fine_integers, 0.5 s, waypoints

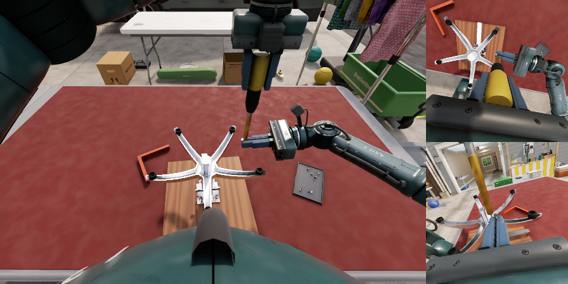R 462 -92 218, 1 99 -16, 100 -1 0, 2. L 453 -87 407, -1 0 -100, 0 -100 0, 34. Base. Head 0 47. Camera 109 0 600, 68 0 -73, 0 -100 0
46188,-9160,21759,-13300,-13201,-11359,179,45287,-8733,40655,-31380,53,136,3443,0,0,0,9,8215

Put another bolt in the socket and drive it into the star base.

45585,-9720,22463,-14028,-11799,-9816,0,45269,-8727,40755,-31380,53,126,0,-1,7,0,18,8205
